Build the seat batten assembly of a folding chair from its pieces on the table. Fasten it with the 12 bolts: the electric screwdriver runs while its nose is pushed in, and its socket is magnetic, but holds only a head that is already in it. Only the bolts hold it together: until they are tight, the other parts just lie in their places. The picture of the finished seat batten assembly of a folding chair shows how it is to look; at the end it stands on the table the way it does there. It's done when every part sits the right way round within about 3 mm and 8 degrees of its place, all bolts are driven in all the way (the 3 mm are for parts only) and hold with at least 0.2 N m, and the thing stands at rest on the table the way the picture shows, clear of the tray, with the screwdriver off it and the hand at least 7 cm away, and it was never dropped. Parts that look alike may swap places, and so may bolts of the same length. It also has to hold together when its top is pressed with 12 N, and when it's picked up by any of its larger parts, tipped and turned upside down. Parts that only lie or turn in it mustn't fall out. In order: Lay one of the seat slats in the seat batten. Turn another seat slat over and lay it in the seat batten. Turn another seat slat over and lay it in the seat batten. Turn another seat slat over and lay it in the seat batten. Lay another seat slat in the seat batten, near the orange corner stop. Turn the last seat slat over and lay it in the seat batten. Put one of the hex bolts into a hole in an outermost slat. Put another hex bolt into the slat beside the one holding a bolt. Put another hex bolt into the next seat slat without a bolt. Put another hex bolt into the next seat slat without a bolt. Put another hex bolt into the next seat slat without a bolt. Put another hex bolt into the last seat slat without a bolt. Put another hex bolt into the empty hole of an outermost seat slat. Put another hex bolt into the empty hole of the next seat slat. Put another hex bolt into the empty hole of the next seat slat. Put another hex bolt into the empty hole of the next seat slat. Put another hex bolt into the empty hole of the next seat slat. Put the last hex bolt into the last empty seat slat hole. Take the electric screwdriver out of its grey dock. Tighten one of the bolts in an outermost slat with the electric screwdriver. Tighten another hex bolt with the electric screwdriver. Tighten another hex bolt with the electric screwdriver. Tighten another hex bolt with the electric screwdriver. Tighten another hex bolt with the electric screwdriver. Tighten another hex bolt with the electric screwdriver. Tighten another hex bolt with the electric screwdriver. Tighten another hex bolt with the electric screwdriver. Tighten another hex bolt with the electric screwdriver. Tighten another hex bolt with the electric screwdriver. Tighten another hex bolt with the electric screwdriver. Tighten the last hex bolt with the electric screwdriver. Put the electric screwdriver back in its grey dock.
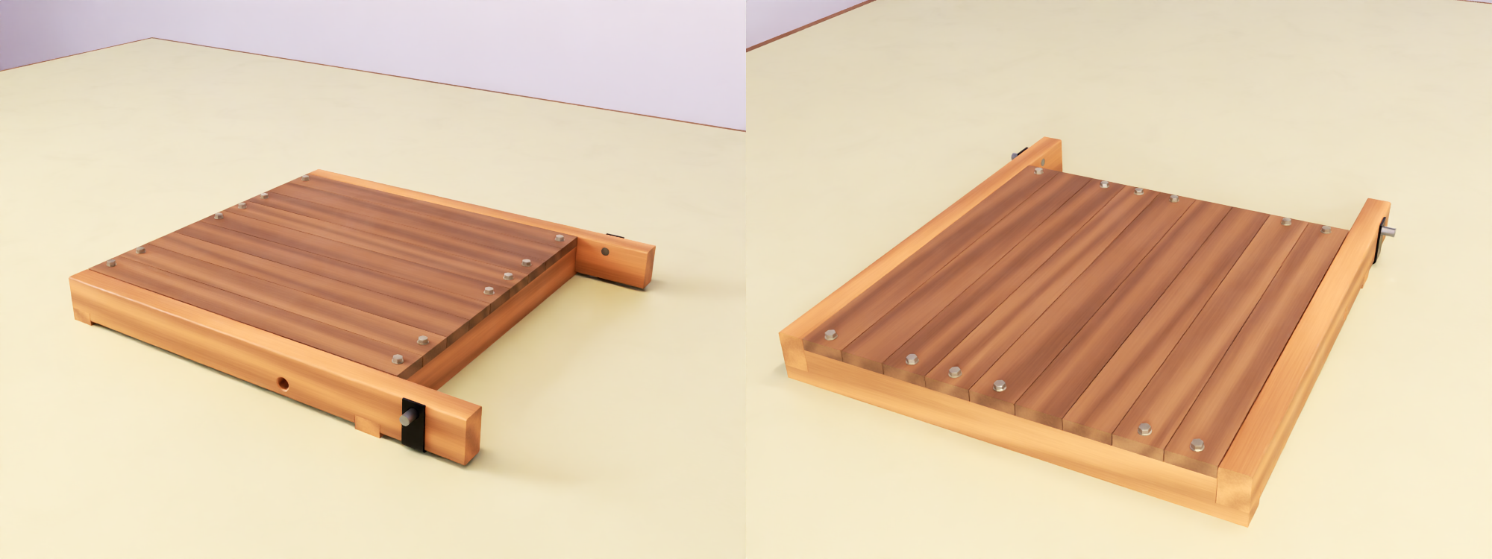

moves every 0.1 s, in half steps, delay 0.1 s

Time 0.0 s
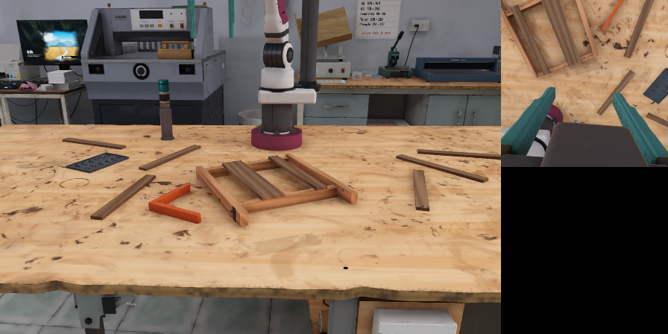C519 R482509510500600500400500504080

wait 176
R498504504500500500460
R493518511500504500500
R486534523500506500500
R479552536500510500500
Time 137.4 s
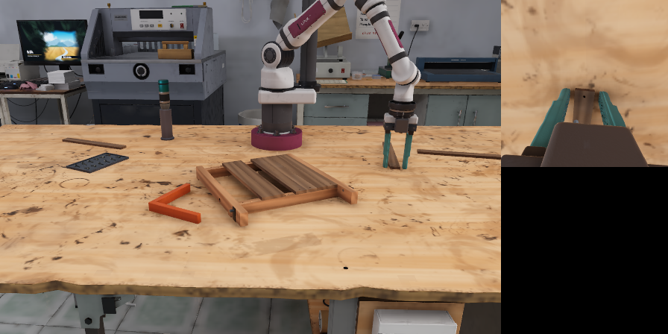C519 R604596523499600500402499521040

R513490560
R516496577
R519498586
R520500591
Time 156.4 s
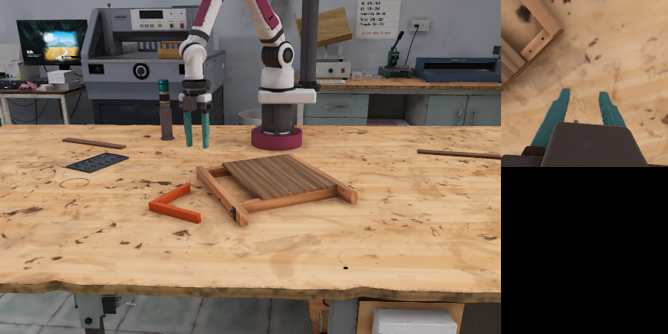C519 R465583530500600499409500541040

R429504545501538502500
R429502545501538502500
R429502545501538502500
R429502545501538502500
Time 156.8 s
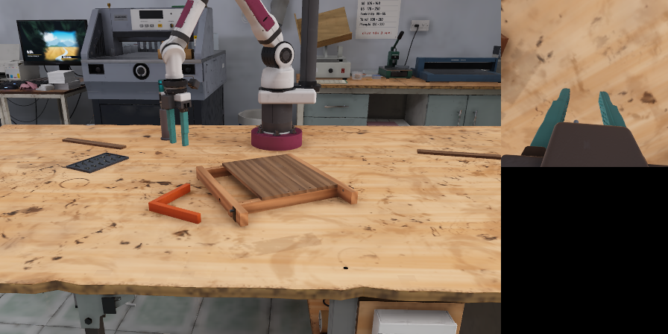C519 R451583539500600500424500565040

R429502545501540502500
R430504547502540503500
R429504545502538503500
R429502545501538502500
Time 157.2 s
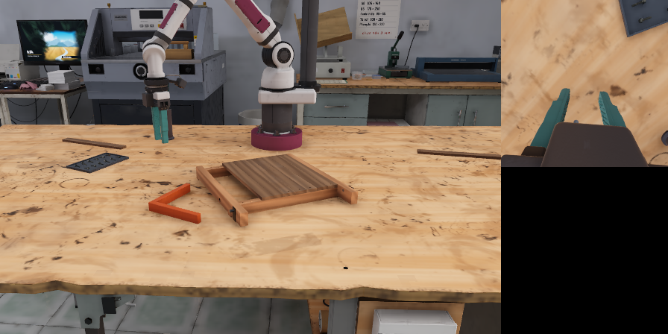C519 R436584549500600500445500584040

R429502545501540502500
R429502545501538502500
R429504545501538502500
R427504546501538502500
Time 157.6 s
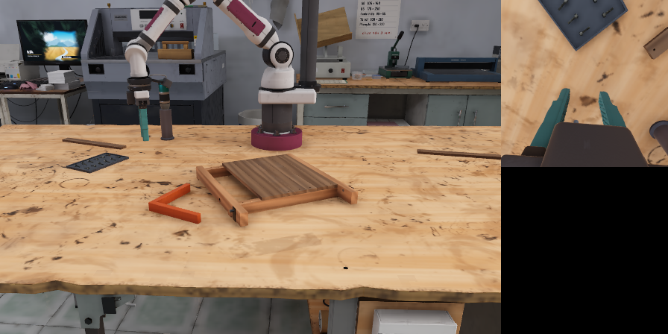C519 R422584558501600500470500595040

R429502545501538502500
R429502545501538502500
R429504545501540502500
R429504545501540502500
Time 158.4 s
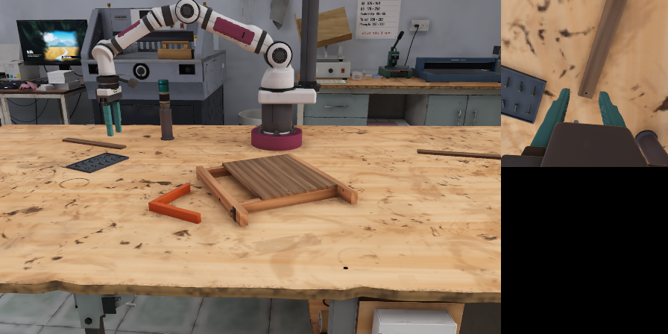C519 R393585577501600500525499597040

R462530523499520503500
R481532511499510503500
R491520505
hold
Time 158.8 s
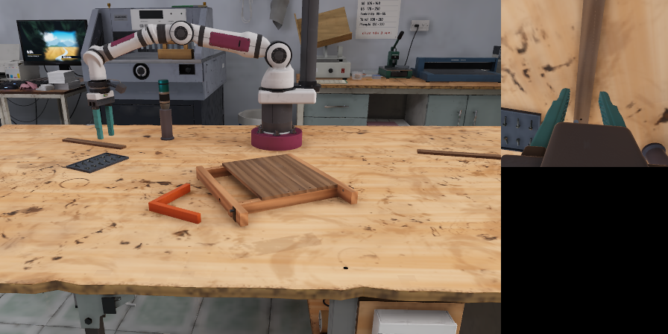C519 R385590583501600500540500592040

hold
hold
hold
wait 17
R500504500
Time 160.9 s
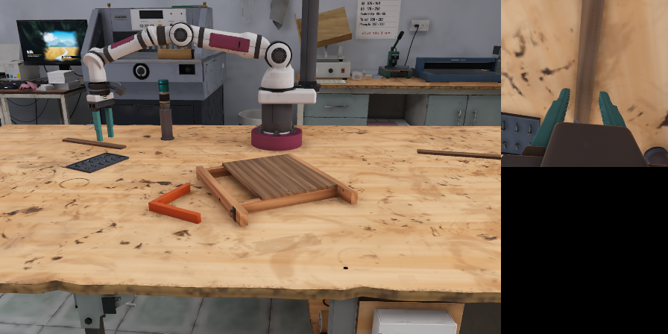C519 R384591583500600500541500591040

R498512501
R498520501
R500524500501500502500
R500520500
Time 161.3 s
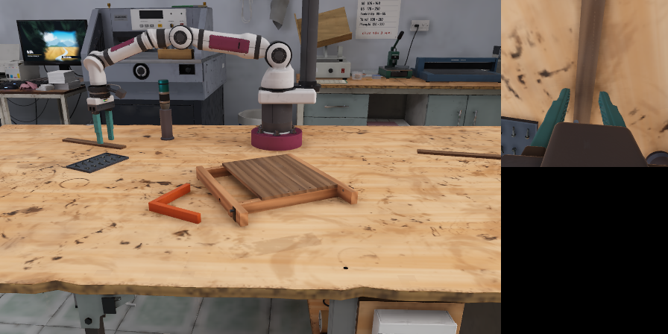C519 R384594583501600500541500591040

R500512500
R498504501500500500494
hold
hold
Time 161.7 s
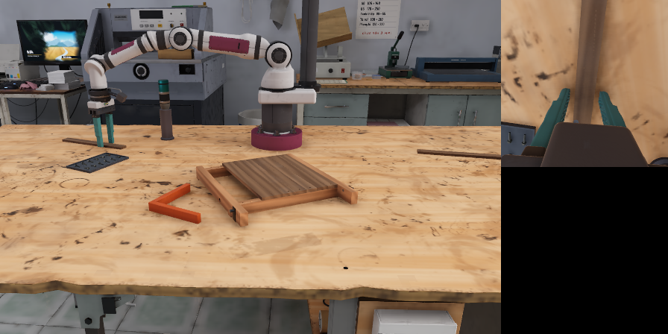C519 R384596583500600500541500591036

R500500500500500500494
hold
R502500499500500500494
hold
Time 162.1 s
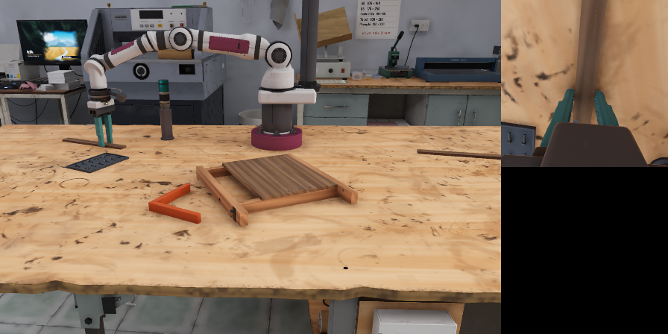C519 R384596583500600501541500591027

R500500500
hold
R500500500500500500494
hold
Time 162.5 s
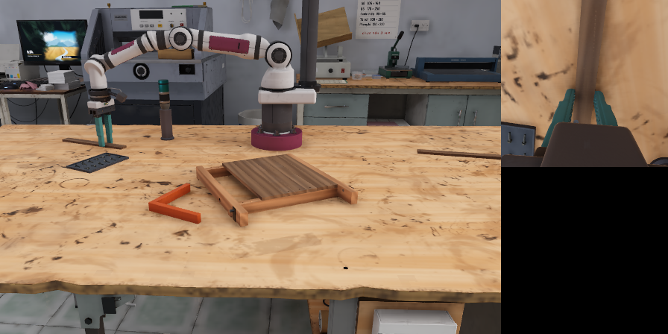C519 R384596583500600501541500591026

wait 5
R500498500
R500482500
R502460499
R512438488500504500500
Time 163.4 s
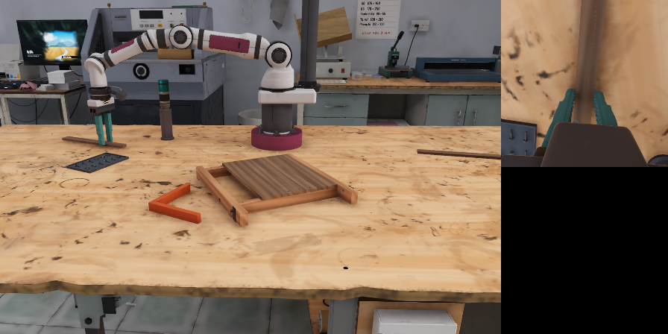C519 R384593583500600500541500591026

R528430474502506499500
R548448452501508497500
R568474434499512498500
R577492426499514498500
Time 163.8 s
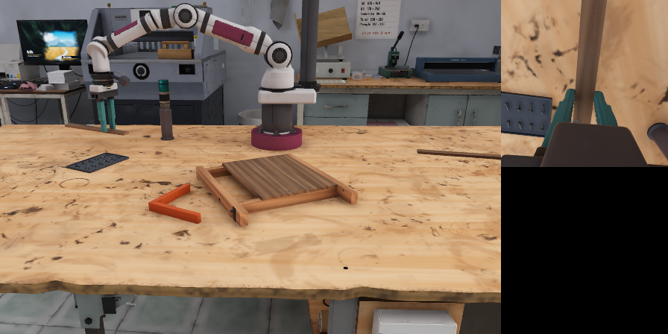C519 R391582576499600501545499589026

R580496424499514498500
R579498422499514498500
R579498422498516497500
R578500423500514496500
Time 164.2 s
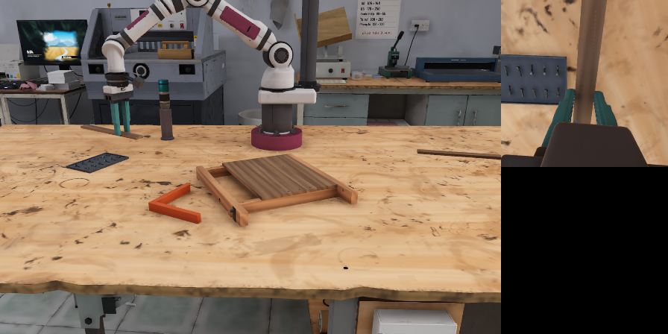C519 R408581560499600501554500584026

R580500424499514498500
R580500424499514498500
R579498422499514498500
R578498423498514497500
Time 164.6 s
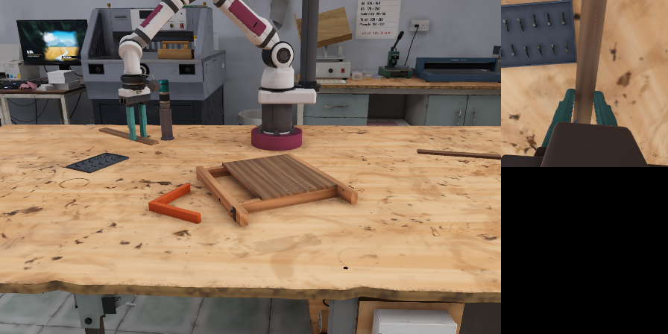C519 R424581544499600501563499578026

R578498423498516497500
R578500423499516498500
R579500422499514498500
R579500422499514498500
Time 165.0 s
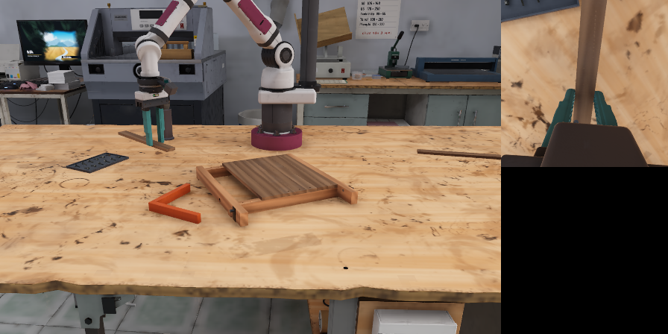C519 R440581529499600502571499571026

R578498423499514498500
R579500422497514499500
R579500422496514498500
R579500422498514497500
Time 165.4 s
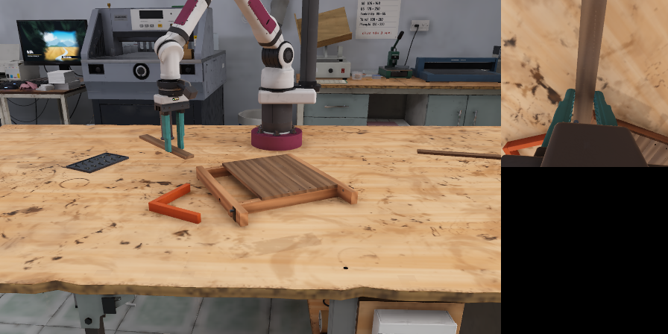C519 R456580513499600502578500563026

R578498423499514498500
R578498423499516498500
R579500422497516499500
R579500422497514499500
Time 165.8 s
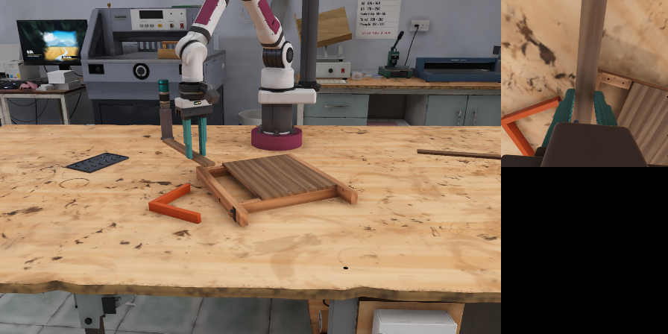C519 R472580497500600502584499554026

R579500422499514498500
R578498423498514497500
R578500423496514498500
R575508427497514499500
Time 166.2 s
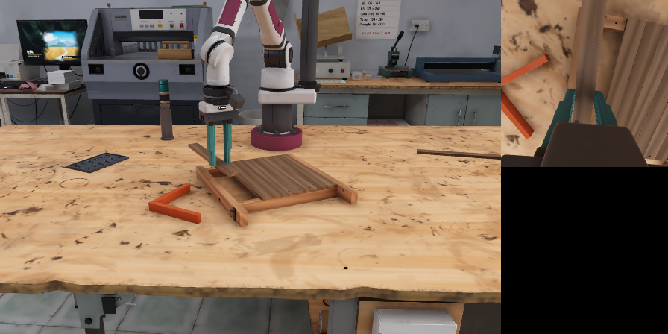C519 R489580481500600502589499545026

R568518434499512498500
R544528457497508499500
R520536479497504499500
R508526493
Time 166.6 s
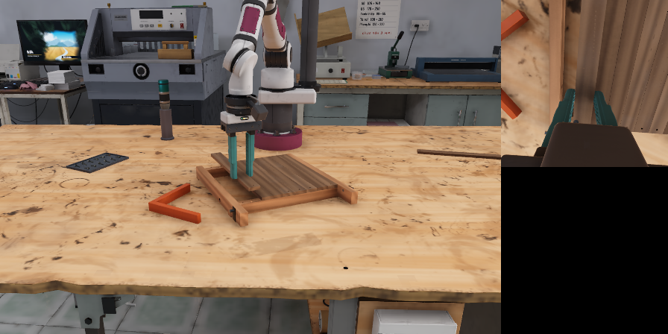C519 R500584470500600501592500539026

hold
R500500500
hold
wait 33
R498504501499500505500
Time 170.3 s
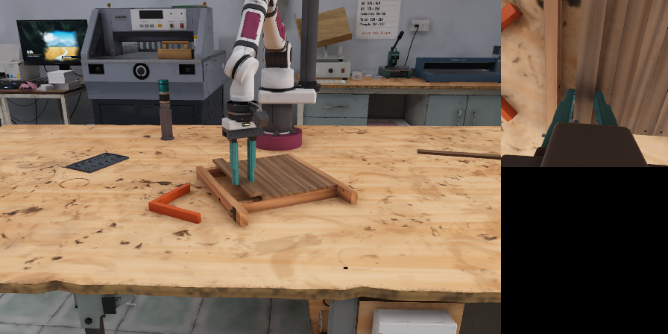C519 R501586470500600501592499539026

R498506501496500509500
R498504501495498510500
R498504501496498509500
R500506500
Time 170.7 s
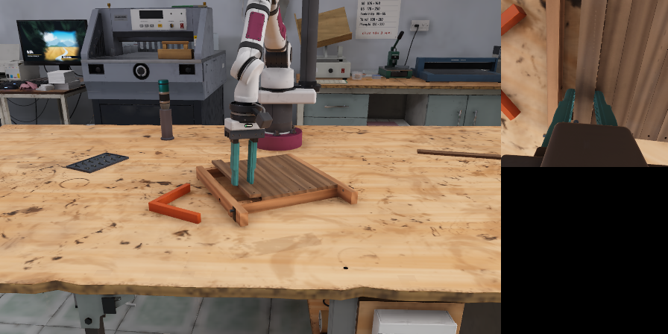C519 R500587470494600498592506539026

R500506500
hold
R501500502
R504500502
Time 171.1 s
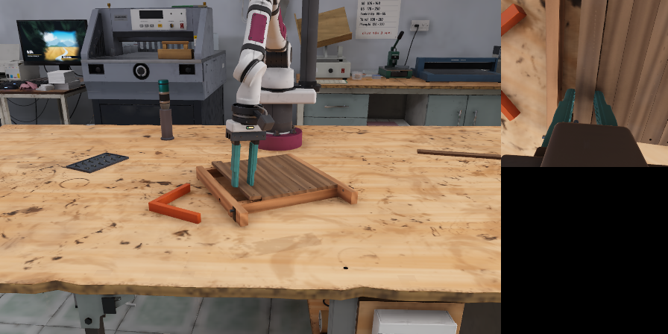C519 R500588470493600498592507539026

hold
R503500501501500497500
R500502500503500493500
R500504500504500491500
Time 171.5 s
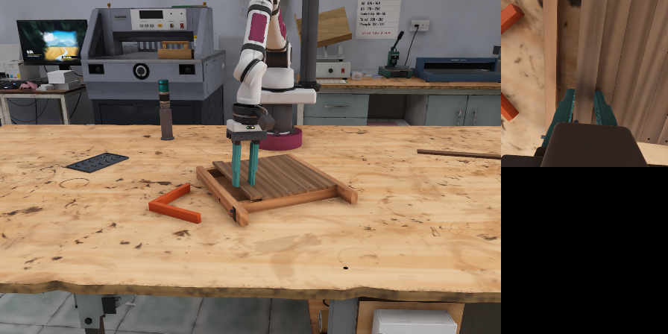C519 R501588470494600498592506539026

R500504500504500491500
R500502500503500493500
R500502500501500495500
hold
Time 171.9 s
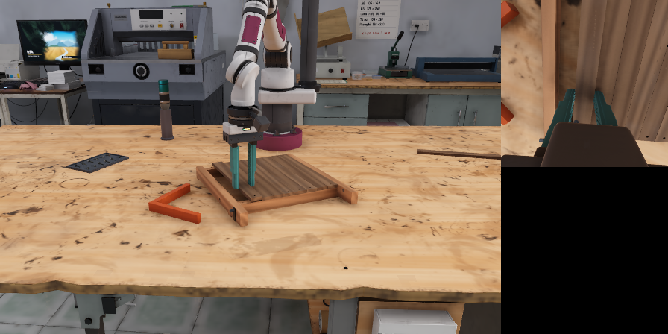C519 R501589470500600501592500539026

R500502500502500499514
R500502500500500500506
R500502500500500500500
hold
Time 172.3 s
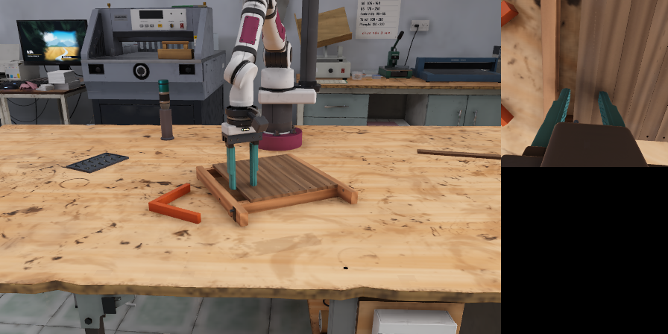C519 R501589470501600501592499539033

hold
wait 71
R500500500
R503484501500498500500
R507466503500494500508
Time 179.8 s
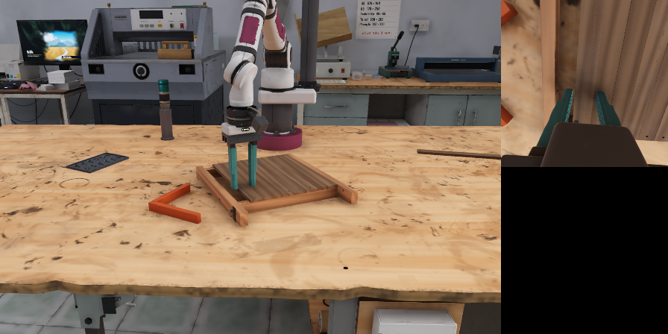C519 R501589470501600501592498539032

R519462512501484502500
R534472522501472502500
R543484528503464501500
R545494529504462502500
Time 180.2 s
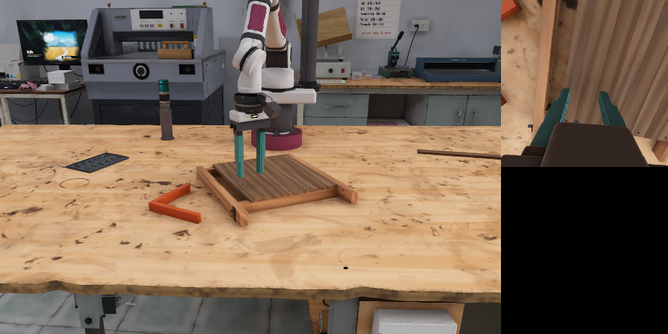C519 R506582473500600501585499552040

R548500530504462502500
R548502530503462501500
R546502531503460501500
R546502531503460501500
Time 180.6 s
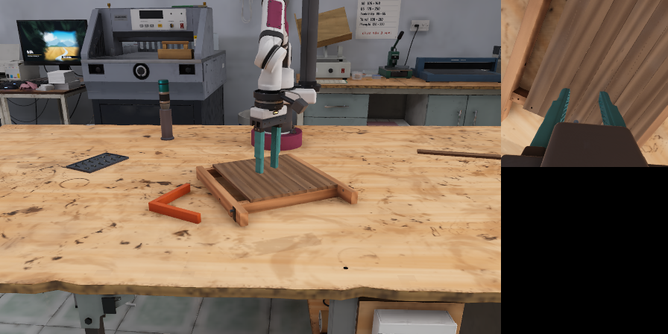C519 R515582480498600503567500574040

R548500530503462501500
R548500530503462501500
R546500531503462501500
R546502531503462501500
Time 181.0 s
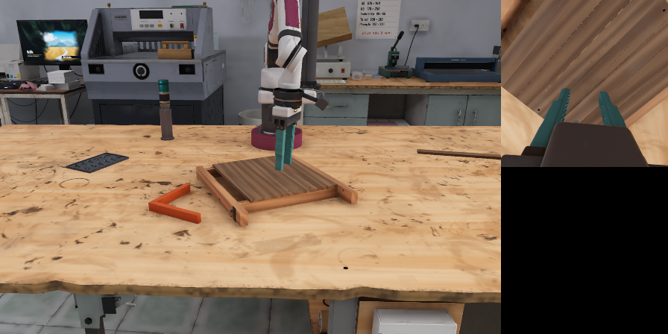C519 R525582486495600503543499590040

R546502531502462503500
R546502531502460503500
R547500528501462502500
R547500528503462501500
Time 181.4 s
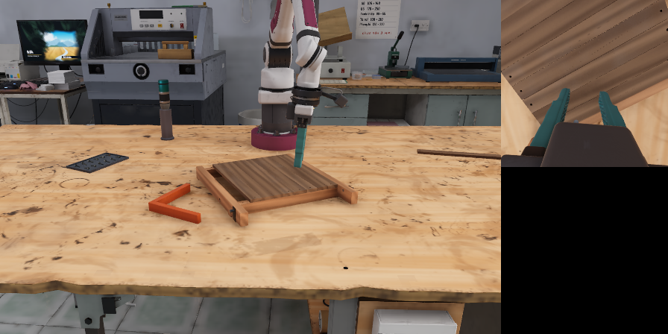C519 R535582492492600502516499599040

R548502530501462502500
R546502531501462502500
R546502531501462502500
R545500529500460500500
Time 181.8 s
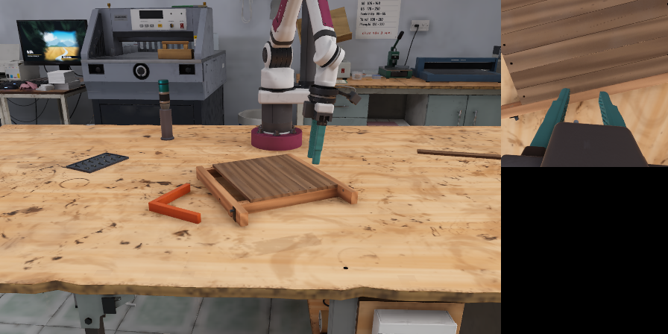C519 R544583498490599500488499599040

R545500529500460500500
R546502531501462502500
R548502530501462502500
R548500530500462500500
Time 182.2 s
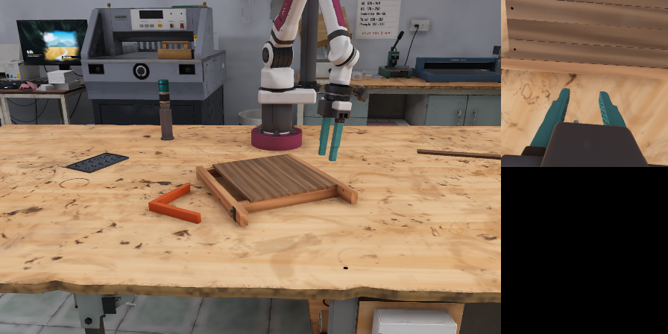C519 R554583504488599496460499592040

R548500530500462500500
R546502531500462500500
R545502529500462500500
R547502528498460501500
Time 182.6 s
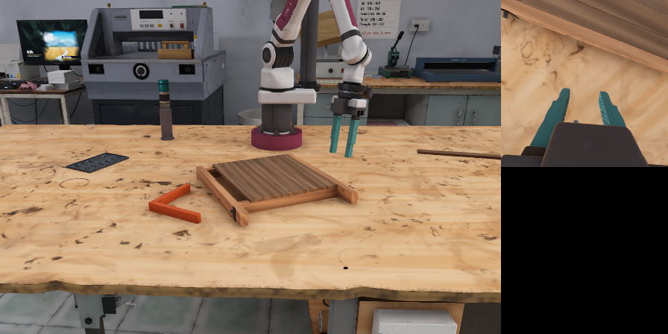C519 R564583510489599492436499577040

R548502530498462501500
R548502530500462500500
R548500530500462500500
R546500531498462501500
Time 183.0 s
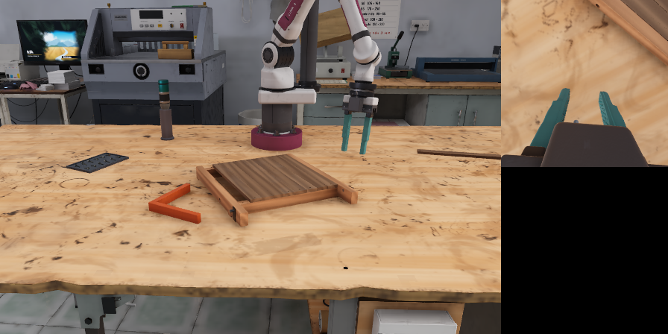C519 R574583516490599488417499556040

R545502529498462501500
R547502528500460500500
R548502530499460498500
R548500530499462498500
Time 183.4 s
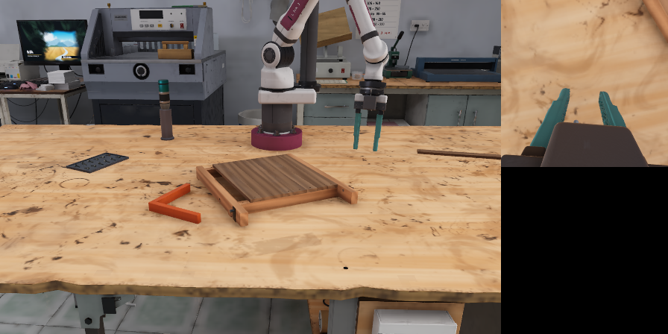C519 R584583522493598484405498530040

R548500530499462498500
R548502530499462498500
R548502530497462499500
R547502528497460499500
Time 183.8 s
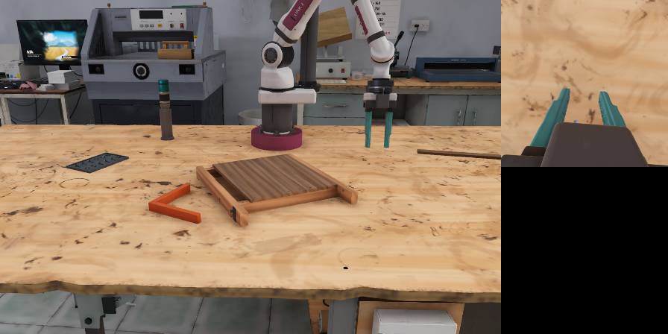C519 R594584529498598481400499503040

R547502528499460498500
R546502531499462498500
R546502531499462498500
R548500530499460498500
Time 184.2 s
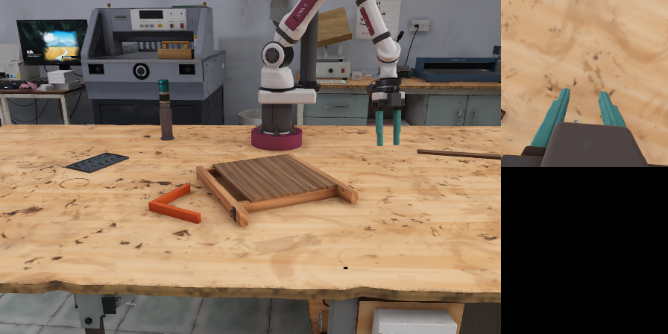C519 R604584535504598479403498474040

R548500530499460498500
R546502531499462498500
R546502531498462497500
R545502529498462497500
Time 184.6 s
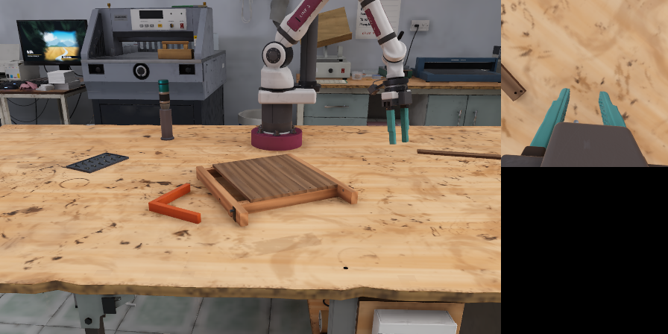C519 R614584541510597480415498448040

R547500528501460497500
R548500530501460497500
R546502531498462497500
R546502531498462497500
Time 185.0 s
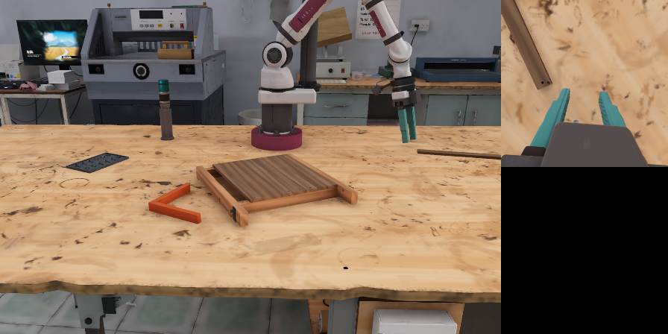C519 R624584547517597483433499426040

R548500530501460497500
R546502531501460497500
R545506529500462496500
R541512526500466496500
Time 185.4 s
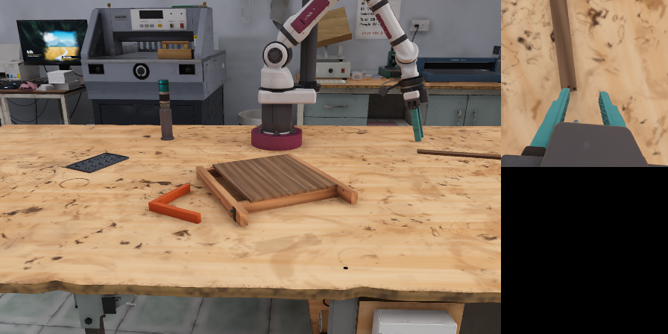C519 R634585554523597488456499410040

R530522519501474497500
R518530510501484497500
R508522505
R502510503
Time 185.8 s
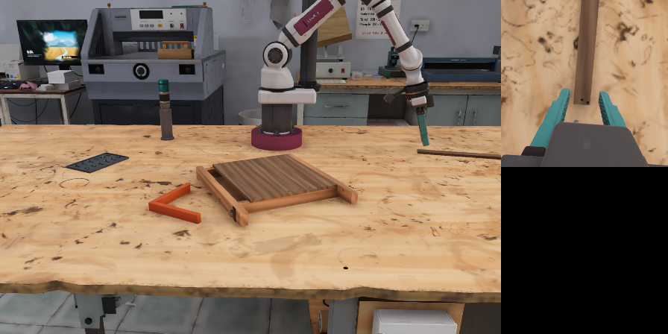C519 R640590557526596492472499404040

R501502502500500500500
hold
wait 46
R500502500
R502514499
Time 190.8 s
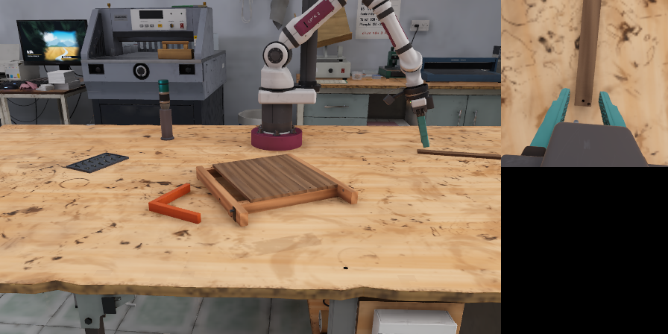C519 R640590558526596492472500404040

R502524499
R500528500500502500500
R501524502
R501514502
